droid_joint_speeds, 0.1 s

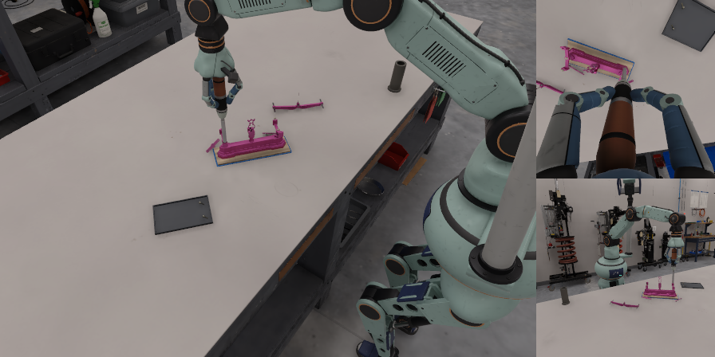R joints -17 43 54 -4 73 -23, 608 180 224, 1 -2 -100, 75 66 0, 22, tips 0 -25 145, 14 8 144, -15 7 144. Torso joints 253. Base. Camera -13 787 836, 42 -55 -73, -80 -60 -1

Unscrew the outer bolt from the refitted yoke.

[-0.01, -0.02, 0.05, 0.01, -0.02, -1.70, 0.94, 0.000, 0.000, 0.000, 0.000, 0.000, 0.000, 0.000, 0.000, 0.000, 0.000, 0.000, 0.000, 0.00]
